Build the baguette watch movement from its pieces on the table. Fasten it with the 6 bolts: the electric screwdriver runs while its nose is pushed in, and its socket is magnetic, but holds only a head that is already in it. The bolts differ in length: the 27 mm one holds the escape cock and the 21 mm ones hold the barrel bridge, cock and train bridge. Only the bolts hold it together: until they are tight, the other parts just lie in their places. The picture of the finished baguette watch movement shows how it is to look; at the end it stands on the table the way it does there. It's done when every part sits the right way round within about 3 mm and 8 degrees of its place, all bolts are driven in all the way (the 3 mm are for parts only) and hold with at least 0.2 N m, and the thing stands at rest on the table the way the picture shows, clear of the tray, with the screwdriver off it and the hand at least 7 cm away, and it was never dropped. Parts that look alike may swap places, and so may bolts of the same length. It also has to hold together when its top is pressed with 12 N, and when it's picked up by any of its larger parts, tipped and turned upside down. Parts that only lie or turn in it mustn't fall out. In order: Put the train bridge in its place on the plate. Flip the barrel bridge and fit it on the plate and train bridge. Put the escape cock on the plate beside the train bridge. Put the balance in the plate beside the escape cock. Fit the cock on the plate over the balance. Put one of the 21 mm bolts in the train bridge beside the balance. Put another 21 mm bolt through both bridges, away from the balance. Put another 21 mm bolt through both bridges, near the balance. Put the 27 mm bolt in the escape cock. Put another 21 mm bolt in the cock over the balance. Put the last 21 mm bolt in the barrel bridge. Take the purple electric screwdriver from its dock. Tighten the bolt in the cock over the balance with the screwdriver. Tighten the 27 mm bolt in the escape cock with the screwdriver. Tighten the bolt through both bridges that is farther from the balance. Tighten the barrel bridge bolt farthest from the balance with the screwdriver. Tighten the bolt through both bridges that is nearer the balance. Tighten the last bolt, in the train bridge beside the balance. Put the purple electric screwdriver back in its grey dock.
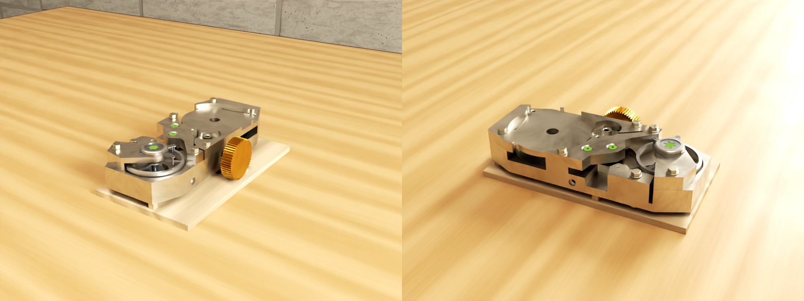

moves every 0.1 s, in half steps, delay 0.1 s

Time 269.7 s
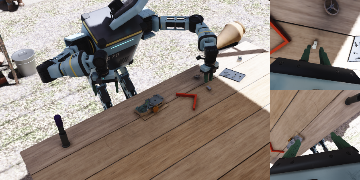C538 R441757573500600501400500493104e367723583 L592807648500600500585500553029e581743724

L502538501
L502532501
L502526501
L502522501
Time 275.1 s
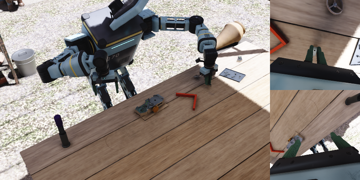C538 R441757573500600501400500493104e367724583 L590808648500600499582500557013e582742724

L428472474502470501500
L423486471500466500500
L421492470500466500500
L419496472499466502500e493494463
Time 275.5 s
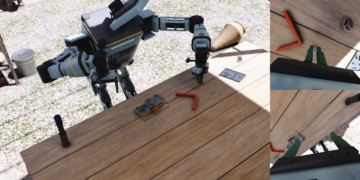C538 R441757573500600501400500493104e367724583 L574803642501600500566500575013e581741718

L419496472499466502500
L421496470500466500500
L421498470502466501500
L420496472501466502500
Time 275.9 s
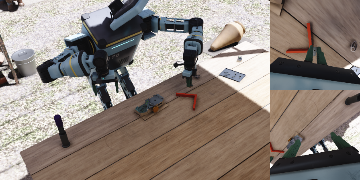C538 R441757573500600501400500493104e367724583 L556803635500600500544500590013e579741708

L420494472499466502500e483496450
L420494472500466500500
L419494472500466500500
L419494472500466500500
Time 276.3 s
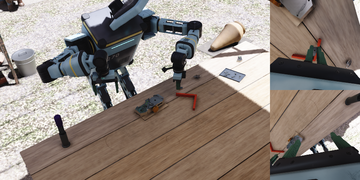C538 R441757573500600500400500493104e367723583 L538801629500600500520500598013e574741697

L419496470500466500500e468496442
L419496470499466502500
L419494470499466502500
L420496472500466500500
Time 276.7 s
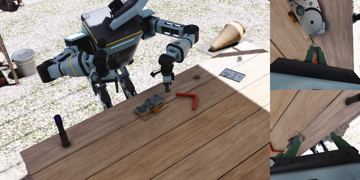C538 R441757573500600501400500493104e367723583 L520800622500600500494500600013e567740684

L421494470500464500500e454494442
L421492470500466500500
L422490468500466500500
L422492468499466502500
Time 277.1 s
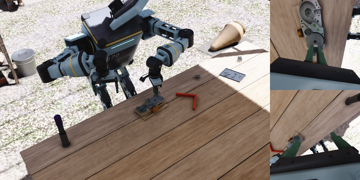C538 R441757573500600501400500493104e367723583 L503799615500600500467500595013e556740671

L421496470499466502500
L420496472500466500500e438494452
Re502498501 L428504474500470500500
L449520482500478500500
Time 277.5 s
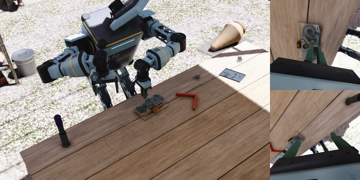C538 R441757573500600501400500493104e367723583 L486799609500600501445499583013e542740661

L472530490500488500500
L488534497
L496524499498498501500
L500514500
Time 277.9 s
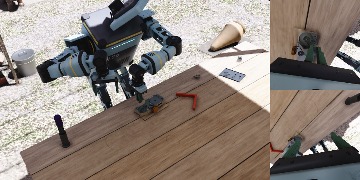C538 R441757573500600501400500493104e367723583 L481805608499600500440499580013e539743659

L500508500500500500500
L500506500
L500504500
hold
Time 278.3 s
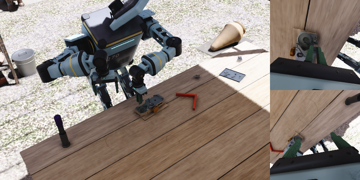C538 R441757573500600501400500493104e367723583 L481806608499600500440499580013e539744659

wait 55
L500502500
L499506502
L499510502
L498510499499500502500
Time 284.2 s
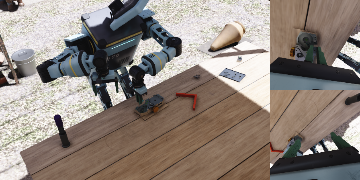C538 R441757573500600501400500493104e367723583 L481807608499600500440499580013e539745659

L498510499
L500510500
L502512501
L500512500
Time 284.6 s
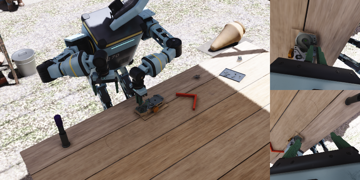C538 R441757573500600501400500493104e367723583 L481810608499600500440499580013e539746659

L499510502
L499510502
L500508500
L498506499
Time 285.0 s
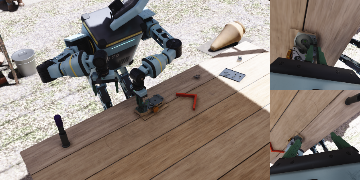C538 R441757573500600501400500493104e367723583 L481812608499600500440499580013e539748659

L498504499
L500502500
hold
hold
L500500500
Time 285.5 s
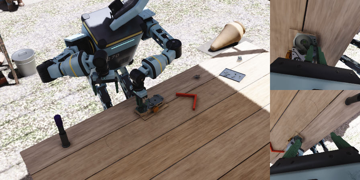C538 R441757573500600501400500493104e367723583 L481813608499600500440499580013e539748659

hold
L501500498
hold
L500502500
hold
L499502502
hold
L499504502
hold
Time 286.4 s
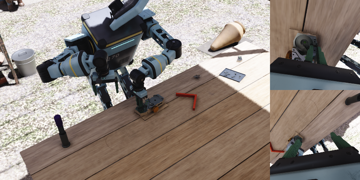C538 R441757573500600501400500493104e367723583 L481813608499600500440499580013e539748659

hold
L499502502
hold
L499504502
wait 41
L499504502500500500514
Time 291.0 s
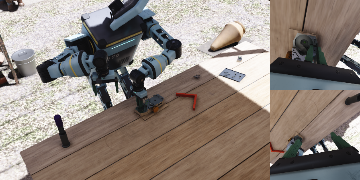C538 R441757573500600501400500493104e367723583 L481814608499600500440499580013e539749659

L499504502500500500509
hold
hold
hold
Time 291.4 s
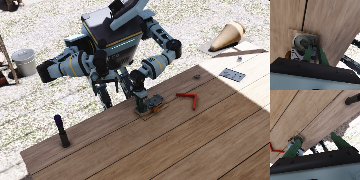C538 R441757573500600501400500493104e367723583 L481814608499600500440500580022e539749659

L501490498
L501476498500500500514
L502462501
L501452502500500500520
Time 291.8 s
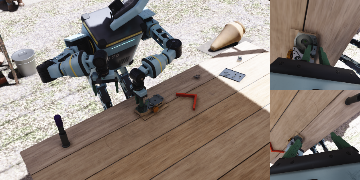C538 R441757573500600501400500493104e367723583 L481809608499600500440500580036e539746659

L500456500e504470501
L498466499
L500482500
hold
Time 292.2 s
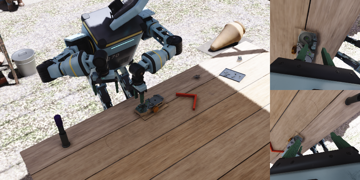C538 R441757573500600501400500493104e367723583 L481802608499600500440500580046e540742659

L500500500
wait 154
L503500503
L513500512500496500500
L527500522498492501503
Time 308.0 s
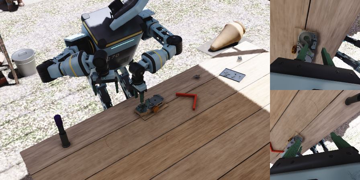C538 R441757573500600501400500493104e367723583 L482802609499600500440500580046e541742660

L544502535496486501500
L560502547496480499495
L570500554496478499500e572494557
L576500558496476501500
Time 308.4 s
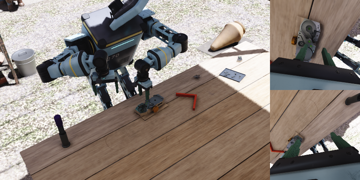C538 R441757573500600501400501493104e367723583 L493802617499600496430502572043e555741670

L579500561496474501500
L581500561494474500500e567494582
L578502563496476501500
L575502562496476501497
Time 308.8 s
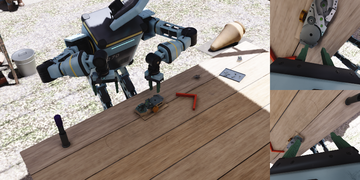C538 R441757573501600500400501493104e367723583 L510802631500600491418505557043e570741689

L575504562496476501500
L575504560496476501500
L577504560496476501500e534498604
L579502561494476500500
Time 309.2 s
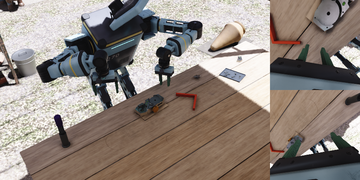C538 R441757573500600501400500493104e367723583 L527803644501599488409506540040e579742711

L581500561493476502500
L581500561495476503497
L577498560495476503507
L577500560495474503500
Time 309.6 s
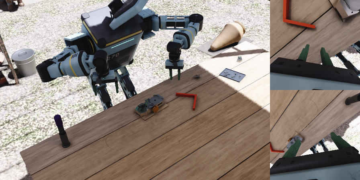C538 R441757573500600501400500493104e367722583 L545803658501599483403505522037e582742737

L577502560493474502500
L579502561493476502500
L579498561495476503500
L577498560495476505503
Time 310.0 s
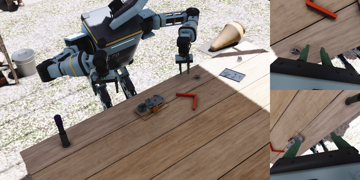C538 R441757573500600501400501493104e367722583 L562803672503598478400504503037e577741761

L569500558495478505500
L561500552495482503494
L544500535496486501500e478502542
L530500520498490501500
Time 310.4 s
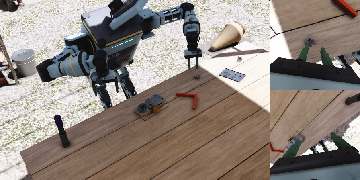C538 R441757573500600500400501493104e367723583 L576803684504597475401500487034e570740775

L514500510
hold
hold
hold
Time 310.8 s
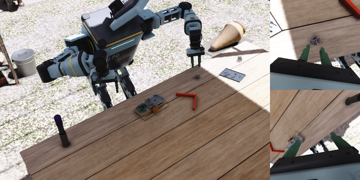C538 R441757573500600500400500493104e367723583 L579803685504597474401500485034e569740776

hold
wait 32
L500500500500500500494
L501508498
L502522494500500500492
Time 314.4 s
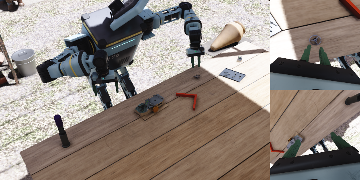C538 R441757573500600500400500493104e367723583 L579803685504597474401500485028e569740776

L500534492500498500500
L501540490
L503538490
L502532492
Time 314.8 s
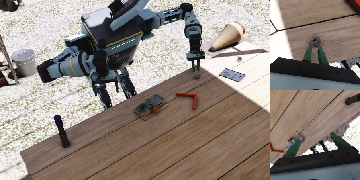C538 R441757573500600501400500493104e367723583 L579811683504597474401500484021e571741773

L500526494
L500522494500500500503
L502518494
L501512496500500500494
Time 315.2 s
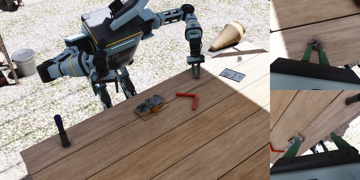C538 R441757573500600500400500493104e367723583 L579817682504597475401500484024e573743770

L501506498
hold
hold
L500500500500500500482
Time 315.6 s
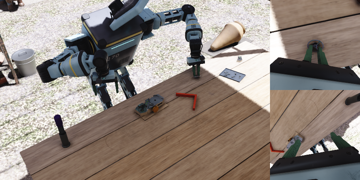C538 R441757573500600501400500493104e367723583 L579817682504597475401500484018e573743770

hold
hold
hold
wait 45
R502500499 L500496500
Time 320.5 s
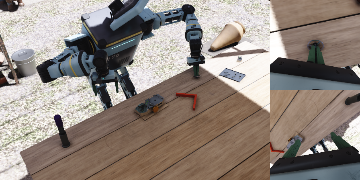C538 R441757573500600501400500493104e367723583 L579817682504597475401500484003e573743770

R509500488 L498484499
R517500474499500502500 L498468499
R526500457 L493452494
R534500443 L483444485502502499500
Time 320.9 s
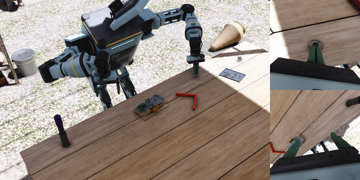C538 R445757567500600500400500493104e372723582 L578811681504597474401500484003e572742771

R539502438 L463454467507508498500
R537502441 L443470449509512496500
R528502456 L431484440512512495500
R518500472 L427492439512512495500
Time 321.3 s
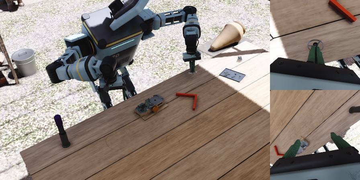C538 R452757555499600501400499493104e382722579 L567803671505598481400504491003e578743758

R508498488 L425494440511514497500e525506391
Re502494501 L425494440511516497500
L426494437511514497500e508504378
L428494435513514497500
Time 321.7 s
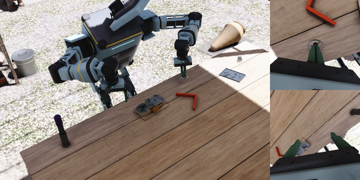C538 R453757554500600500400500493104e383722579 L551802657507599488400507502003e582744733

R500506500 L428498437513514497500
L427490435511514497500
L426494437511514497500
L426496437511514497500e458494385
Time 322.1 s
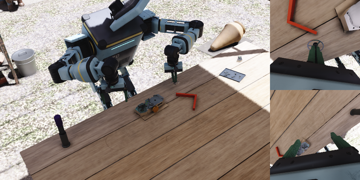C538 R453757554500600500400500493104e384722579 L535801643508600498401509514003e578746706

L426496437513514499500
L426496437513514499500
L424498436513514499500
L425494434511516499500
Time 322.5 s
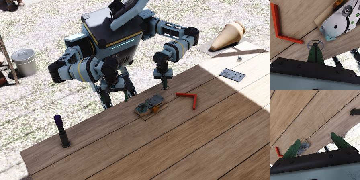C538 R453757554500600500400500493104e383722579 L518800629510599507404508525003e565745682

L425492434510516501500e423490415
L425490432510514501500
L427490433510514501500
L426492437512514501500
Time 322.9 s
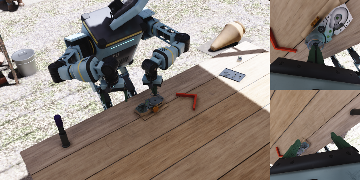C538 R453757554500600500400500493104e383722579 L502798614511598515407504537003e547743664

L427492439513514499500
L433496442510512501500
L448510455508510500500
L467526468506508502500
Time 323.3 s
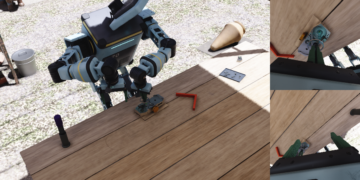C538 R453757554500600500400500493104e383722579 L488798602512597523411500545003e525743653

L486532484502504501500
L497530495
L500520500
L500512500e500500500
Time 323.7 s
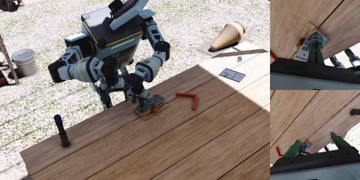C538 R453757554500600500400500493104e383722579 L486804600512596524412500547003e520747652

L500508500
hold
L500504500
L500502500
